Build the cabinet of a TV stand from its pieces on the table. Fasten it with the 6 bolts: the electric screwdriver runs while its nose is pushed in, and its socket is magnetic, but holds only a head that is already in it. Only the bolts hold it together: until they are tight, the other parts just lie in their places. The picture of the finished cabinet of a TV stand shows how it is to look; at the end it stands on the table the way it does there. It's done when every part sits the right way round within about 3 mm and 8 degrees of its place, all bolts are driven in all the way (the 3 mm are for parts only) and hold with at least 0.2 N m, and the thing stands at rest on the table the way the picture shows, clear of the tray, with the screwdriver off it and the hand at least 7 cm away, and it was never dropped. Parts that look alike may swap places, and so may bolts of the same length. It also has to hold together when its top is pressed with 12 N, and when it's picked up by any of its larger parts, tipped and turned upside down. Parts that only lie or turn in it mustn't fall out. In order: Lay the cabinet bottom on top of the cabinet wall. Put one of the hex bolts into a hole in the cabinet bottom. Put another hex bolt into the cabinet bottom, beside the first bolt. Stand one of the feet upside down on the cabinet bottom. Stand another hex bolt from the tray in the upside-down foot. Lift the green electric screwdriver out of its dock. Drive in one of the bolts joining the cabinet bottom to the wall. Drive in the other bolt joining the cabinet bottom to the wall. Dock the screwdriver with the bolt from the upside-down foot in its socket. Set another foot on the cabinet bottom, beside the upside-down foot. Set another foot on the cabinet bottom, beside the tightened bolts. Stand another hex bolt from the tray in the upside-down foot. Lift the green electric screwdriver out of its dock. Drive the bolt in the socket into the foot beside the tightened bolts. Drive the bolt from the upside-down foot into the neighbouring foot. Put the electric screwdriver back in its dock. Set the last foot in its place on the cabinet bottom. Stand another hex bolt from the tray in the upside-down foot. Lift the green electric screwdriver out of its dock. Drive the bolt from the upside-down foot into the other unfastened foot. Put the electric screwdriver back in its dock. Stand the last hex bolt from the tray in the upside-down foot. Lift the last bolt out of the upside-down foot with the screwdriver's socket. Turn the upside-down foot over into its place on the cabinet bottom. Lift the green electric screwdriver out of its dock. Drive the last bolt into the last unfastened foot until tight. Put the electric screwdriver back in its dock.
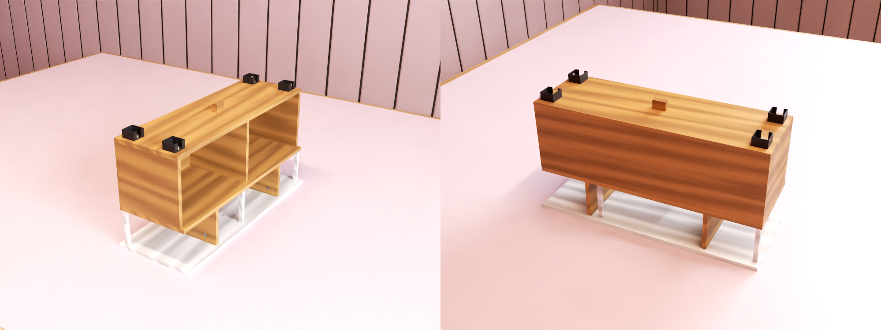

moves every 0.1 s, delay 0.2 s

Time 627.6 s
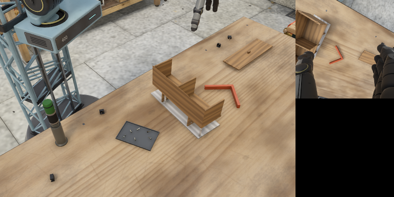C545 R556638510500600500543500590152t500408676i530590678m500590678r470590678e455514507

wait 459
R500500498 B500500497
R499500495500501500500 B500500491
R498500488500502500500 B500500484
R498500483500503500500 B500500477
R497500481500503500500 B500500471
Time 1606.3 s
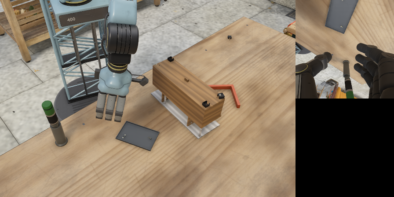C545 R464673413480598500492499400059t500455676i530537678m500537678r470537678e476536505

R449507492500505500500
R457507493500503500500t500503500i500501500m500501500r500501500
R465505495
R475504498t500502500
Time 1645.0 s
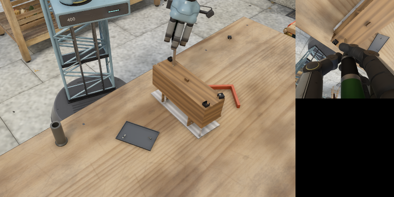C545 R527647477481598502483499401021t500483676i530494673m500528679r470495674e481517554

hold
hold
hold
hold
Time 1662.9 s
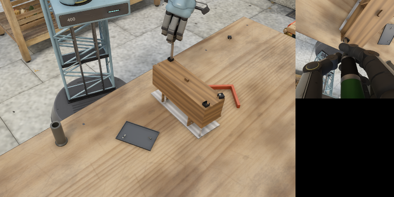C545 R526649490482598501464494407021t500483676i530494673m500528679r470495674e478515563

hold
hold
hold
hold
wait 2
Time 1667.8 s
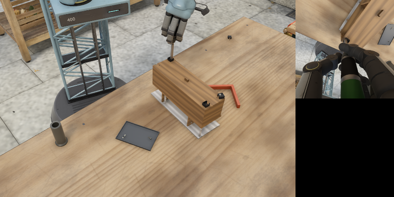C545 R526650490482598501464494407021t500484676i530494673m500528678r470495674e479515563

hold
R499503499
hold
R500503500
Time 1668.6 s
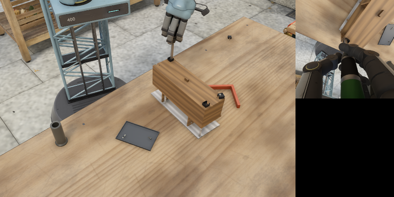C545 R527650491481598501464494407021t500484676i530494673m500528678r470495674e478514561

hold
hold
hold
hold
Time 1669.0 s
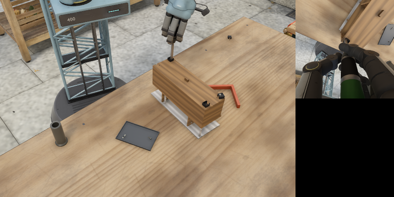C545 R526650490481598501464494407021t500483676i530494673m500527678r470495674e476514558

hold
hold
hold
hold
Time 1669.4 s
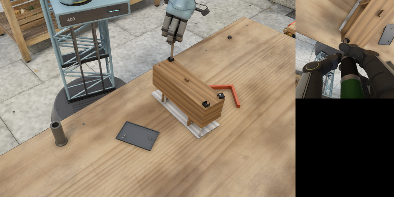C545 R526650490481598501464494407021t500483676i530494673m500527678r470495674e476514558

hold
hold
hold
hold
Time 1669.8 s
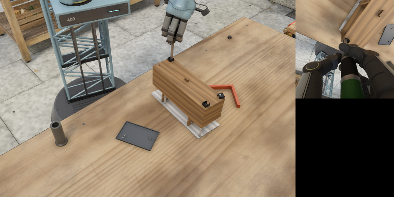C545 R526650490481598501464494407021t500483676i530494673m500527678r470495674e476514558

hold
hold
hold
hold
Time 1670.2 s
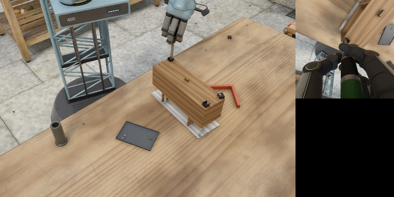C545 R526650490481598501464494407021t500483676i530494673m500527678r470495674e476514558

hold
hold
hold
hold
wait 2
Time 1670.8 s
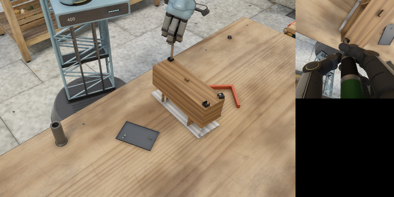C545 R526650490481598501464494407021t500483676i530494673m500527678r470495674e476514558

hold
hold
hold
hold
hold
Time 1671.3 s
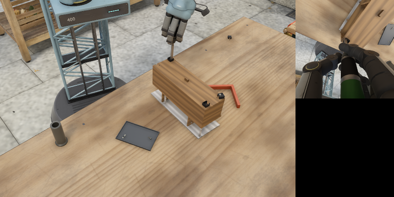C545 R526650490481598501464494407021t500483676i530494673m500527678r470495674e476514558

hold
hold
hold
hold
hold
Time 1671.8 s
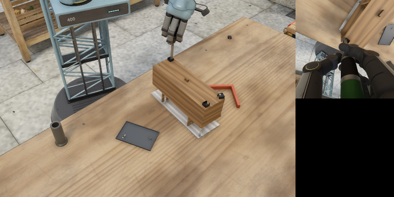C545 R526650490481598501464494407021t500483676i530494673m500527678r470495674e476514558

hold
hold
hold
hold
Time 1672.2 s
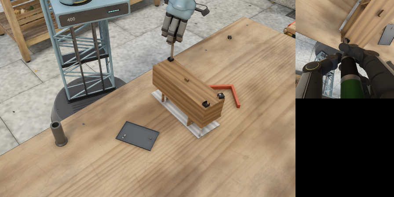C545 R526650490481598501464494407021t500483676i530494673m500527678r470495674e476514558

hold
hold
hold
hold
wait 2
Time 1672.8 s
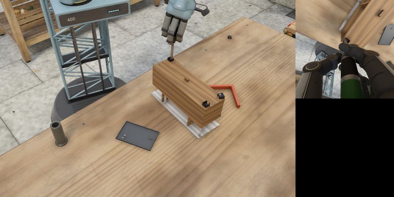C545 R526650490481598501464494407021t500483676i530494673m500527678r470495674e476514558

hold
hold
hold
hold
hold
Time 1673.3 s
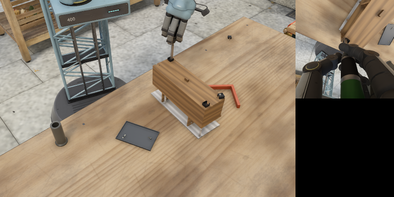C545 R526650490481598501464494407021t500483676i530494673m500527678r470495674e476514558

hold
hold
hold
hold
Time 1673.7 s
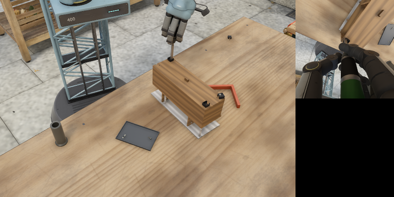C545 R526650490481598501464494407021t500483676i530494673m500527678r470495674e476514558

hold
hold
hold
hold
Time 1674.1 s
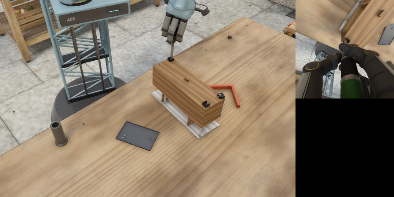C545 R526650490481598501464494407021t500483676i530494673m500527678r470495674e476514558

hold
R499503500
hold
R500503500
R500503500
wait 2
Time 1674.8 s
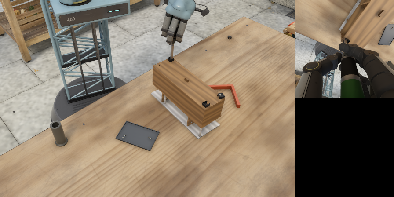C545 R526651490482598501464494407021t500483676i530494673m500527678r470495674e476514558

R499503500
R500504500
hold
hold
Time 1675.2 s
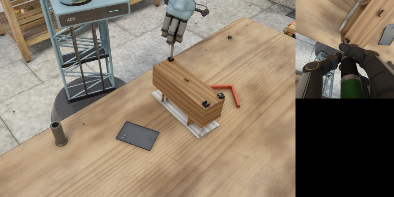C545 R526651490482598501464494407021t500483676i530494673m500527678r470495674e476514558

hold
Rm500478492
R500503500500501500500m500477492
hold
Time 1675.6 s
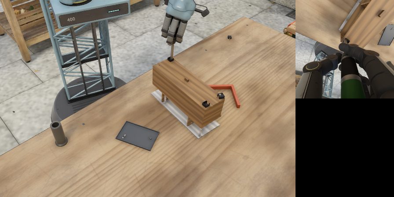C545 R526651490481598501464494407020t500484676i530494673m500527678r470495674e476514558

hold
hold
Re492498487
hold
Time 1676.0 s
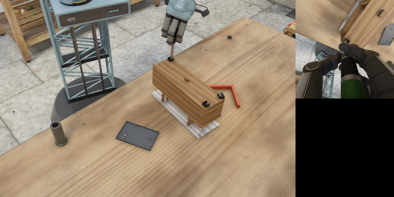C545 R526651490481598501464494407020t500484676i530494673m500527678r470495674e476514558

hold
Rm500478492
hold
R499503500
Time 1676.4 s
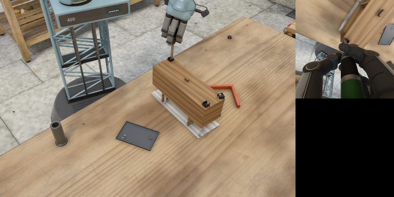C545 R526651490481598501464494407020t500483676i530494673m500527678r470495674e474513555

hold
hold
hold
hold
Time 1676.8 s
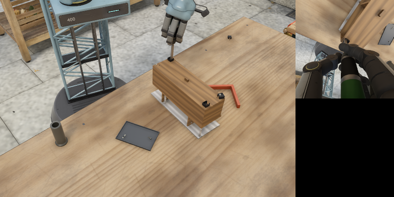C545 R526651490481598501464494407020t500483676i530494673m500527678r470495674e474513555

hold
hold
hold
hold
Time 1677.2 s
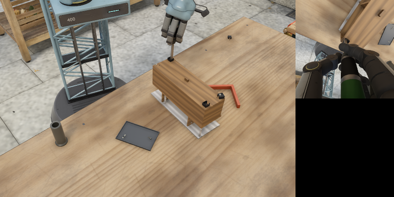C545 R526651490481598501464494407020t500483676i530494673m500527678r470495674e474513555

hold
hold
hold
hold
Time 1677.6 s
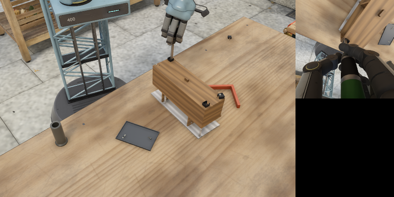C545 R526651490481598501464494407020t500483676i530494673m500527678r470495674e474513555

hold
hold
hold
hold
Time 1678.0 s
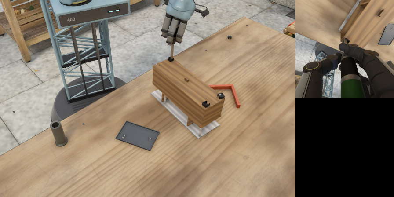C545 R526651490481598501464494407020t500483676i530494673m500527678r470495674e474513555

hold
hold
hold
hold
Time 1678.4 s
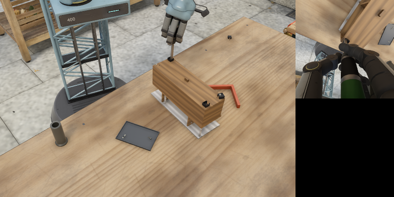C545 R526651490481598501464494407020t500483676i530494673m500527678r470495674e474513555

hold
hold
hold
hold
hold
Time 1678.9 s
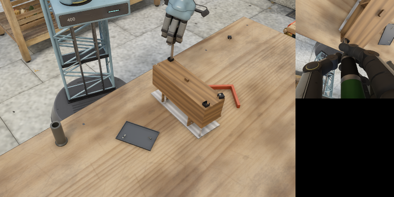C545 R526651490481598501464494407020t500483676i530494673m500527678r470495674e474513555

hold
hold
hold
hold
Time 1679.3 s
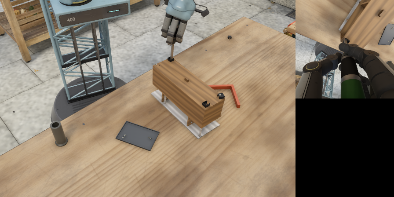C545 R526651490481598501464494407020t500483676i530494673m500527678r470495674e474513555

hold
hold
hold
hold
